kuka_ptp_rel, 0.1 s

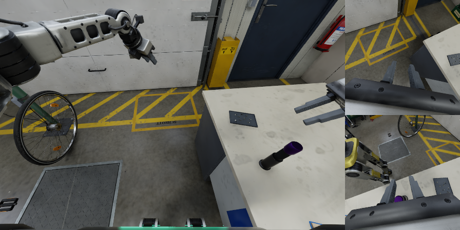R joints 33 95 -40 95 -41 82 -92, 351 -386 302, 4 70 -71, 100 -6 0, 34. L joints 93 21 -95 54 -85 53 0, 686 102 300, 48 -32 -82, -55 -83 1, 32. Torso joints 472. Base. Head 0 50. Camera 117 0 581, 64 0 -77, 0 -100 0

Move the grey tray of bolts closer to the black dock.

R: PTP_REL {A1 -0.21, A2 2.24, A3 -1.70, A4 0.57, A5 1.94, A6 -1.07, A7 -1.80}
L: PTP_REL {A1 -0.03, A2 -1.33, A3 0.17, A4 -0.95, A5 0.14, A6 0.16, A7 -0.35}
SET_base({forward 3.2, left 0.0, turn_left -2.56})
